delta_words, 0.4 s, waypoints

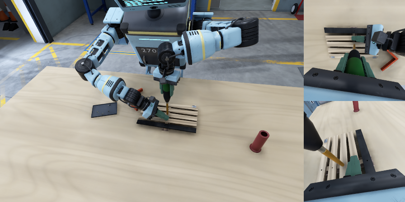R 21 727 601, 78 59 -20, -25 0 -97, 0. L 30 582 640, 0 100 -1, -90 1 45, 37. Base. Camera 767, -5 70 71, 100 7 0

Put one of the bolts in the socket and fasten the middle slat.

R down 8 tipright 1 open 1 L left 1 down 7 tipaway 0 close 37 B500500500
